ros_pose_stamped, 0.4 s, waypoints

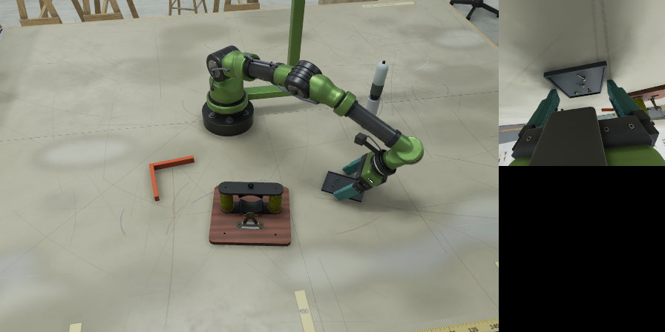R 347 288 778, -32 -52 -79, 85 -52 0, 93. Camera 1078 -95 1652, -69 11 -72, 15 99 0
pose: {position: {x: 0.3468, y: 0.2881, z: 0.7784}, orientation: {x: 0.826, y: 0.462, z: -0.282, w: 0.158}}
gripper: {position: 0.0927}

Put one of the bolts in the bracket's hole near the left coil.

pose: {position: {x: 0.3463, y: 0.2873, z: 0.7957}, orientation: {x: 0.814, y: 0.477, z: -0.284, w: 0.170}}
